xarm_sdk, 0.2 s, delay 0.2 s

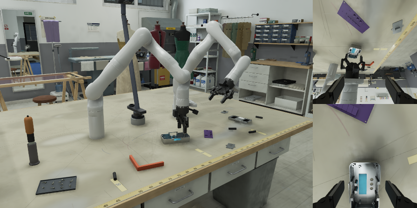R 402 55 70, 1 0 -100, 93 -37 0, 85. L 471 257 231, 0 -76 -65, 100 0 0, 85. Camera 1424 -866 599, -78 56 -27, 58 81 0
right.set_servo_cartesian([401.6, 55.3, 70.3, 179.8, -0.3, 68.6])
right.set_gripper_position(849)
left.set_servo_cartesian([471.0, 256.8, 231.4, 179.8, 49.8, 90.1])
left.set_gripper_position(850)

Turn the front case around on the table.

right.set_servo_cartesian([402.6, 55.1, 50.1, 180.3, -0.2, 68.1])
left.set_servo_cartesian([471.0, 256.7, 231.2, 179.8, 49.8, 90.1])
